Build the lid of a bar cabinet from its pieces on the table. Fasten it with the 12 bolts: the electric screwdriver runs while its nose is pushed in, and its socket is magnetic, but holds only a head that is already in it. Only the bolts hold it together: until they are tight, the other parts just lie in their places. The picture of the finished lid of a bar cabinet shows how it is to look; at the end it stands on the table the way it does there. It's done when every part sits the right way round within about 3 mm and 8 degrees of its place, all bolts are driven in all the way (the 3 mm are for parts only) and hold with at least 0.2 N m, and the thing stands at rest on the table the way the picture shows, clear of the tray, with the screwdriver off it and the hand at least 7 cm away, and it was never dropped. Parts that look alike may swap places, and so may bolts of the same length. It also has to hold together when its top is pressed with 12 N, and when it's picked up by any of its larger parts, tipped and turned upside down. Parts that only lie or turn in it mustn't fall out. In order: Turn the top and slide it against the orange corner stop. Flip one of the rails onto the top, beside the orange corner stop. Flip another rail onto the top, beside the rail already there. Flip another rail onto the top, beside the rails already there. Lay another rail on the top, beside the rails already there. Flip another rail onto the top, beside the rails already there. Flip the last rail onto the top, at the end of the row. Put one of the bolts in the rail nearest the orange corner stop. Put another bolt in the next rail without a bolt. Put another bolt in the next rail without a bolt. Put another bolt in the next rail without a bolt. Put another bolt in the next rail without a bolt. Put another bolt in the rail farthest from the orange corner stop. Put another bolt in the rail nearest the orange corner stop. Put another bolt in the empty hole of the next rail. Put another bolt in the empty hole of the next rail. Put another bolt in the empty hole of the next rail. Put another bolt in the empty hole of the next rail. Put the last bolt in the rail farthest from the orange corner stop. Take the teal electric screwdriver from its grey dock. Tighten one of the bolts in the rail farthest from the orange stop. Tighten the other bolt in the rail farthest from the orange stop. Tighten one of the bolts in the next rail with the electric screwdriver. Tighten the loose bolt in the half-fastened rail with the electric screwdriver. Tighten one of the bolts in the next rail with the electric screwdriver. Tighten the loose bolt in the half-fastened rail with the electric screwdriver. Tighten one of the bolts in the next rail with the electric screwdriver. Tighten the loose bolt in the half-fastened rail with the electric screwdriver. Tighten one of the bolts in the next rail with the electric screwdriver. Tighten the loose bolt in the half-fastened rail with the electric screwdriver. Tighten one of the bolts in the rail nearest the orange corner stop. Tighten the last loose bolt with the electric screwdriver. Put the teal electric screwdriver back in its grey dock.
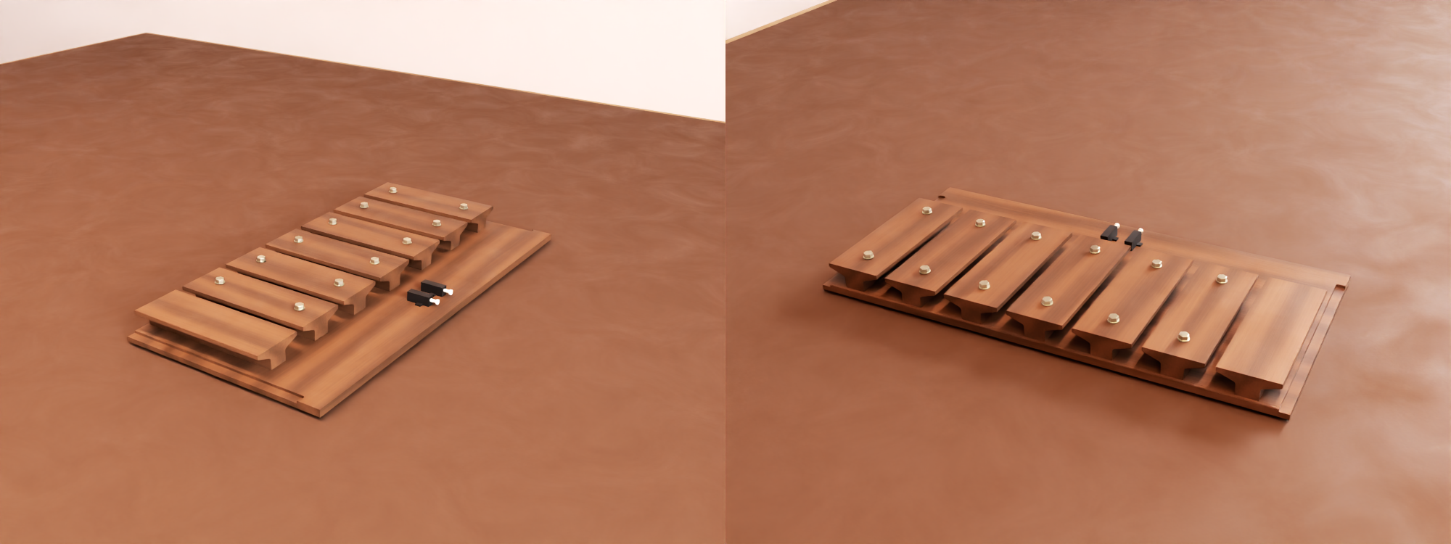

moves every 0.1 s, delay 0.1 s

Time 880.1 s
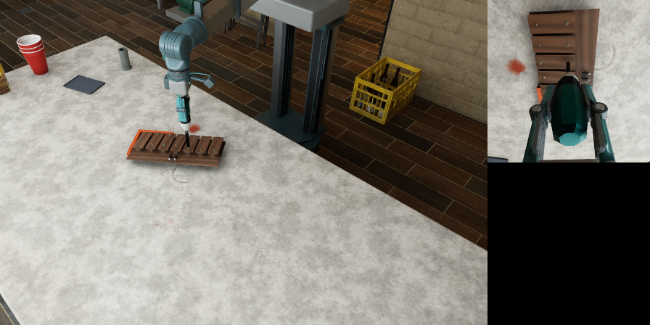C543 R454687513501600500486500401033e465631535

hold
hold
hold
hold
hold
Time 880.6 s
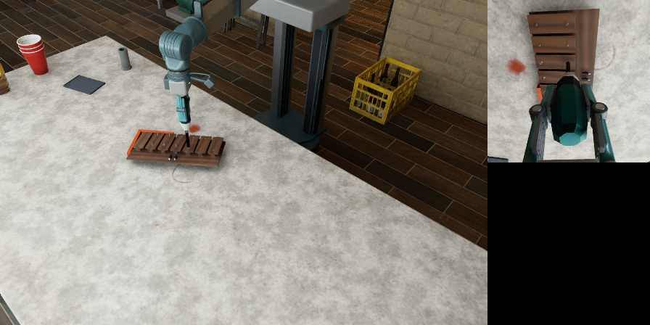C543 R454687513501600500486500401033e465631535

hold
hold
hold
hold
hold
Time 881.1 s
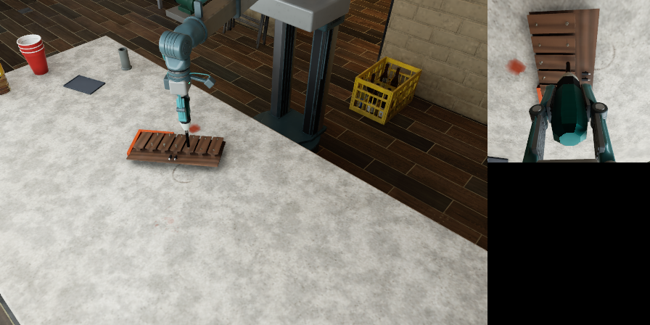C543 R454687513501600500486500401033e465631535

hold
hold
hold
hold
hold
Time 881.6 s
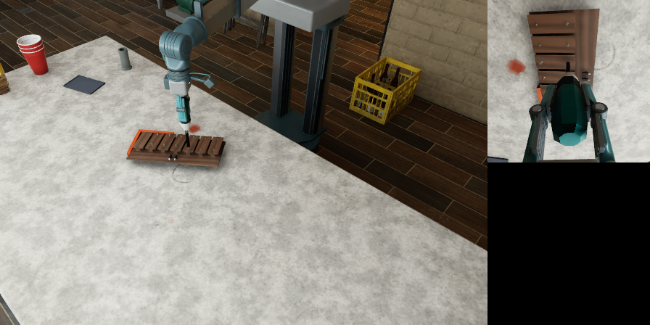C543 R454687513501600500486500401033e465631535

hold
hold
hold
hold
hold
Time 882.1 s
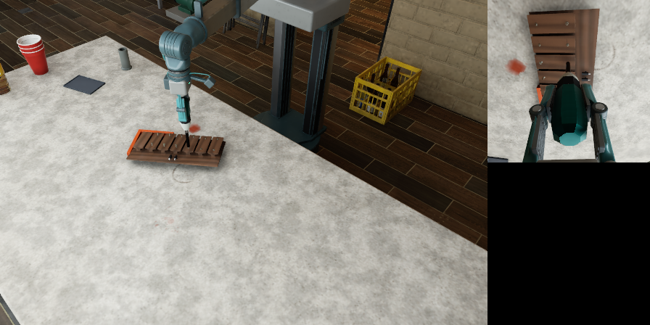C543 R454687513501600500486500401033e465631535

hold
hold
hold
hold
hold
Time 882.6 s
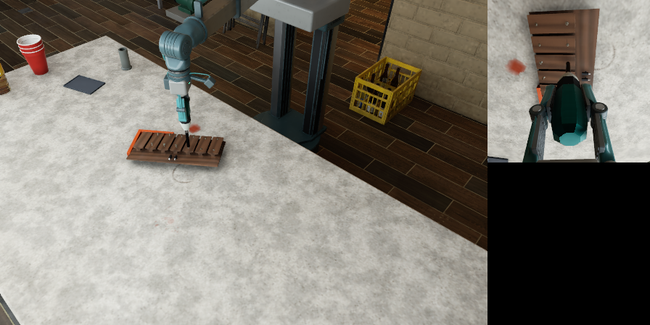C543 R454687513501600500486500401033e465631535

hold
hold
hold
hold
hold
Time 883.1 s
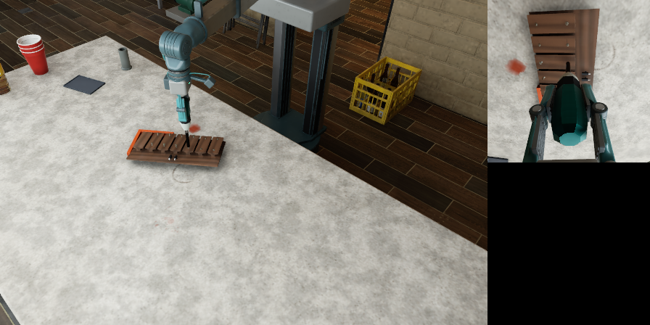C543 R454687513501600500486500401033e465631535

hold
hold
hold
hold
hold
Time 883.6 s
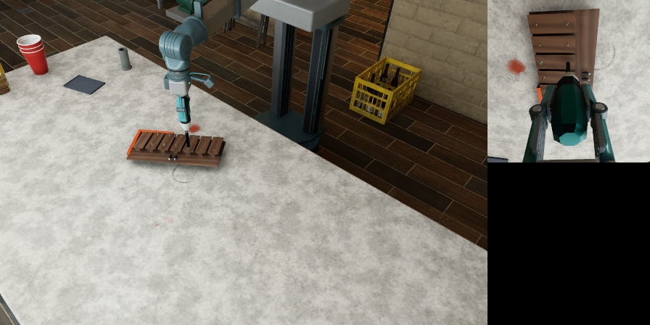C543 R454687513501600500486500401033e465631535

hold
hold
hold
hold
hold
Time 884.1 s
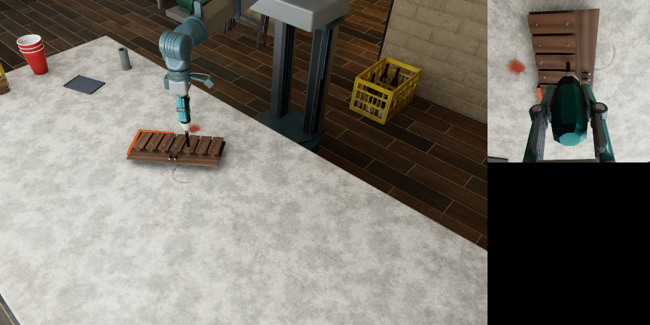C543 R454687513501600500486500401033e465631535

hold
hold
hold
hold
hold
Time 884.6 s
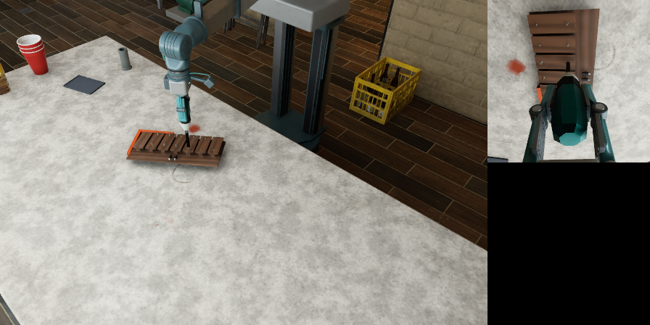C543 R454687513501600500486500401033e465631535

hold
hold
hold
hold
hold
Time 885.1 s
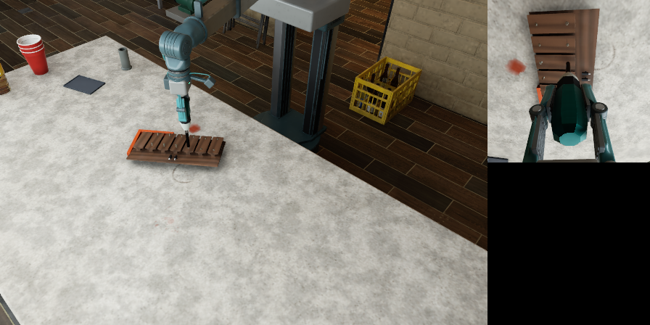C543 R454687513501600500486500401033e465631535

hold
hold
hold
hold
hold
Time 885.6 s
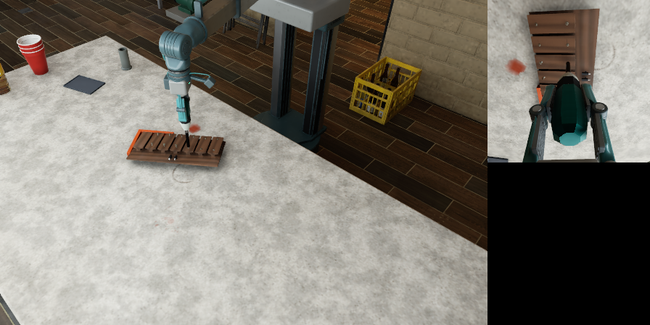C543 R454687513501600500486500401033e465631535

hold
hold
hold
hold
hold
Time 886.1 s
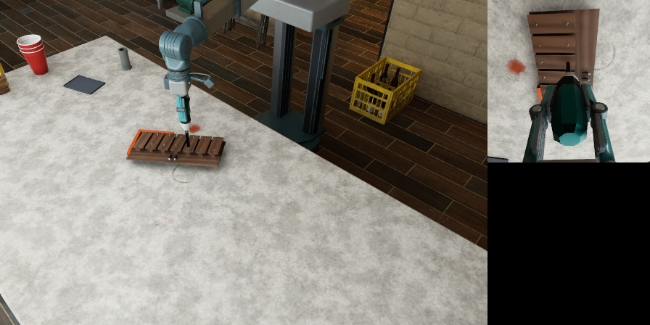C543 R454687513501600500486500401033e465631535

hold
hold
hold
hold
hold
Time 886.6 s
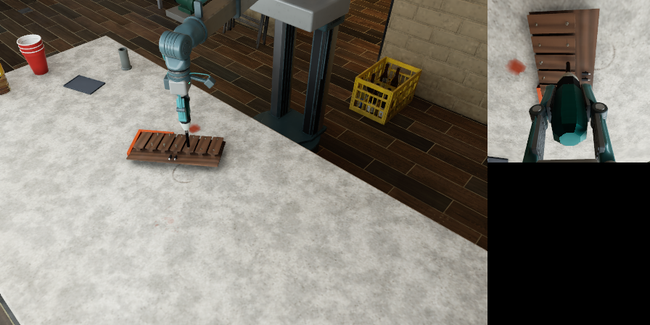C543 R454687513501600500486500401033e465631535

hold
hold
hold
hold
hold
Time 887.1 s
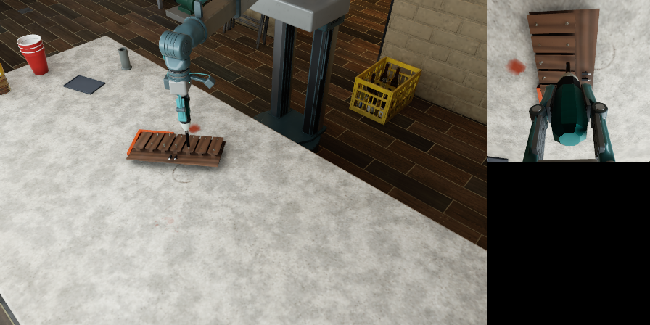C543 R454687513501600500486500401033e465631535

hold
hold
hold
hold
hold
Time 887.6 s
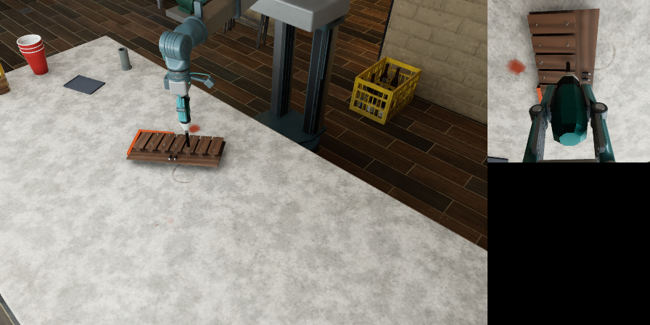C543 R454687513501600500486500401033e465631535

hold
hold
hold
hold
hold
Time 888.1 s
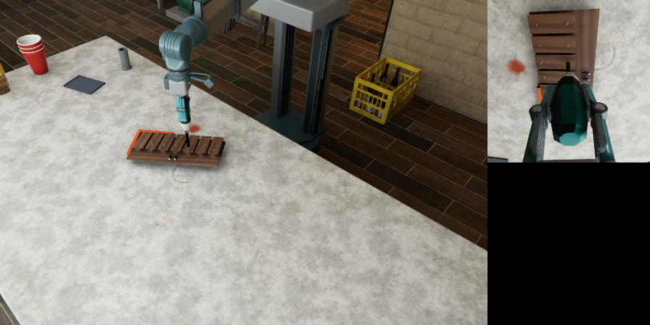C543 R454687513501600500486500401033e465631535

hold
hold
hold
hold
hold
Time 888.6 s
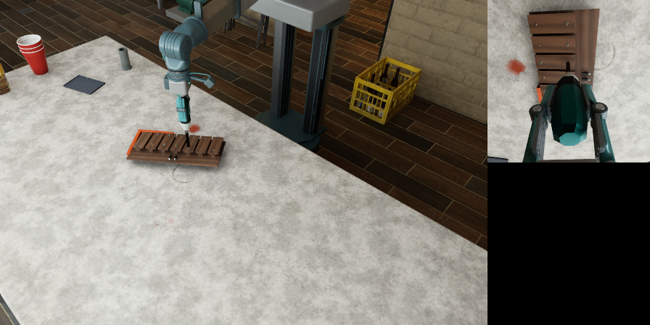C543 R454687513501600500486500401033e465631535

hold
hold
hold
hold
hold
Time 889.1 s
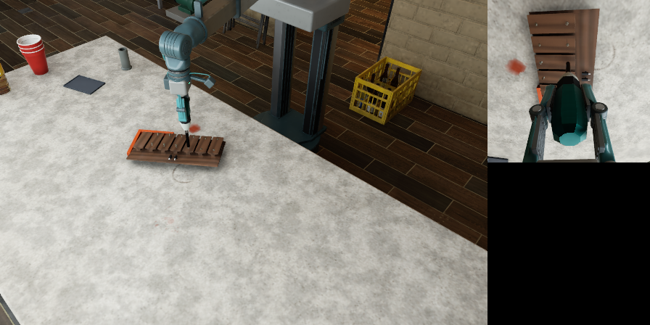C543 R454687513501600500486500401033e465631535

hold
hold
hold
hold
hold
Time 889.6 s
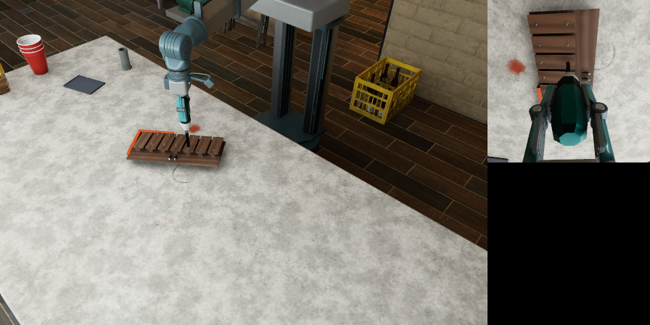C543 R454687513501600500486500401033e465631535

hold
hold
hold
hold
hold
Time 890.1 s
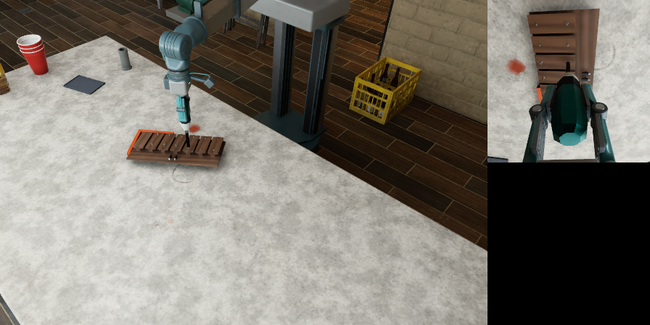C543 R454687513501600500486500401033e465631535

hold
hold
hold
hold
hold
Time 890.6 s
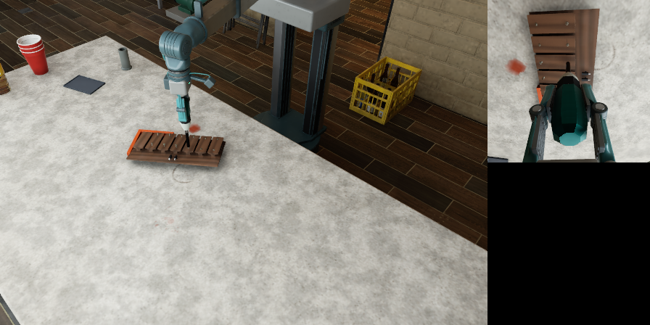C543 R454687513501600500486500401033e465631535

hold
hold
hold
hold
hold
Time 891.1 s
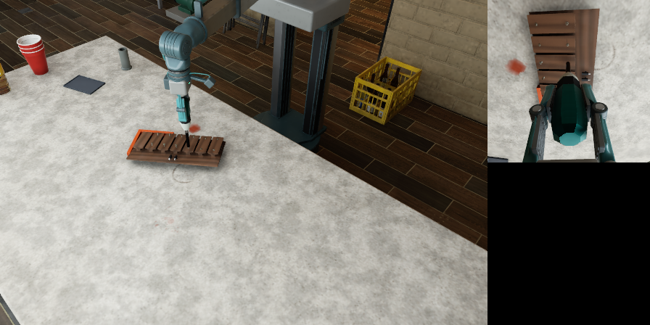C543 R454687513501600500486500401033e465631535

hold
hold
hold
hold
hold
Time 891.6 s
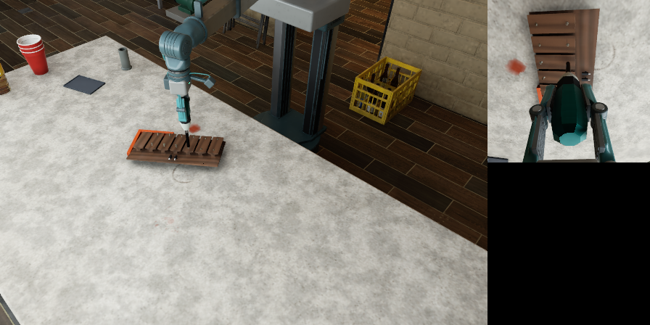C543 R454687513501600500486500401033e465631535

hold
hold
hold
hold
hold
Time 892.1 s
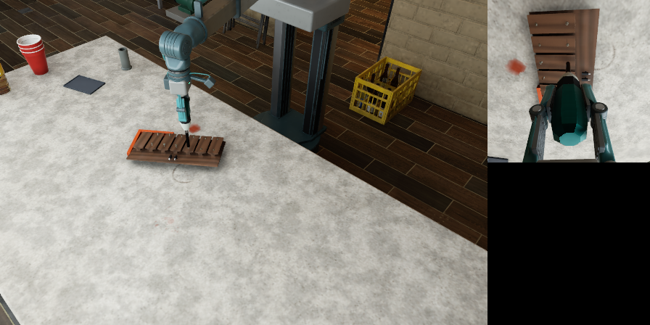C543 R454687513501600500486500401033e465631535

hold
hold
hold
hold
hold
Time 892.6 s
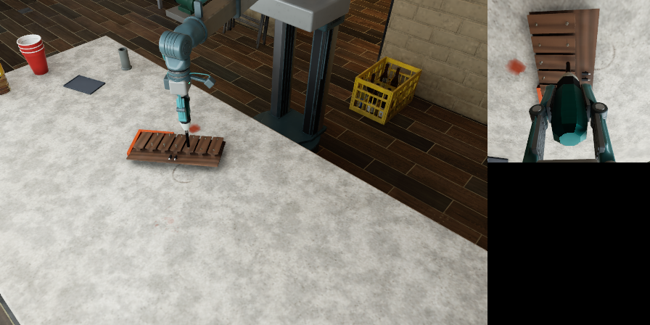C543 R454687513501600500486500401033e465631535

hold
hold
hold
hold
hold
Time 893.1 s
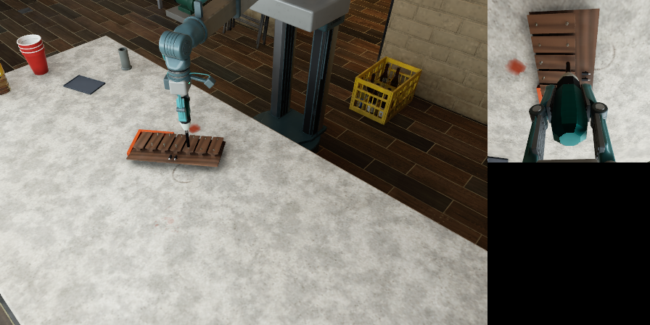C543 R454687513501600500486500401033e465631535

hold
hold
hold
hold
hold
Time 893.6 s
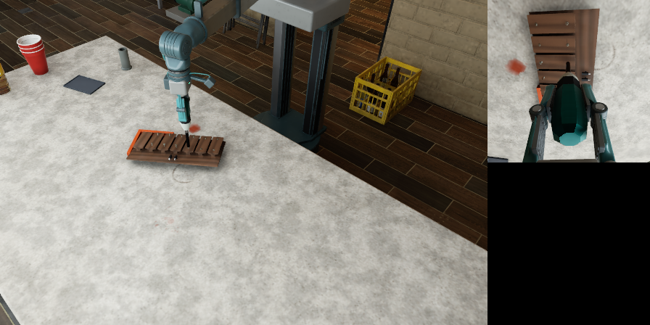C543 R454687513501600500486500401033e465631535

hold
hold
hold
hold
hold
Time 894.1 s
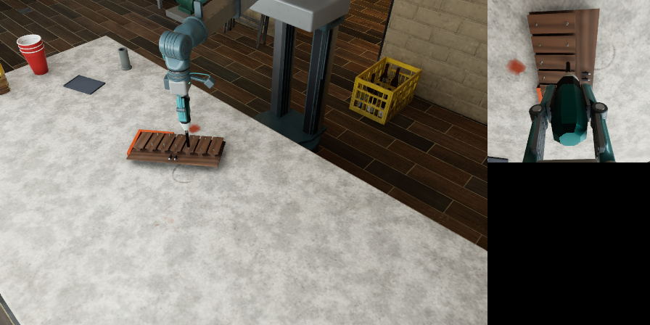C543 R454687513501600500486500401033e465631535

hold
hold
hold
hold
hold
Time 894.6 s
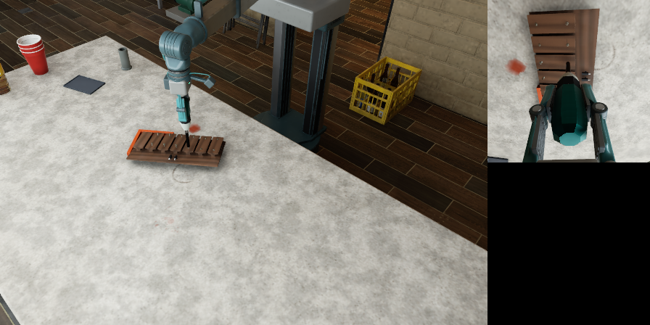C543 R454687513501600500486500401033e465631535

hold
hold
hold
hold
hold
